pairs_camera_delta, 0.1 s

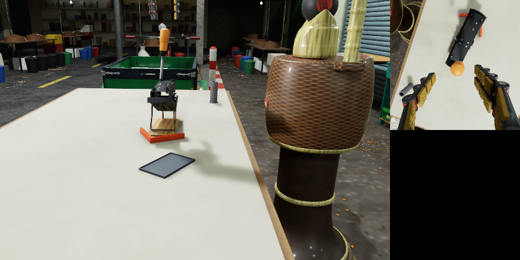R -115 -447 1244, 4 95 30, -90 16 -41, 80. Base. Camera 400, 1 -95 -31

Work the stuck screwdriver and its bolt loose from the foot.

position x=-4 y=+3 z=-2 rotation rx=+1.8 ry=-20.4 rz=-6.8 | base forward=+0 left=+0 turn_left=+0.0
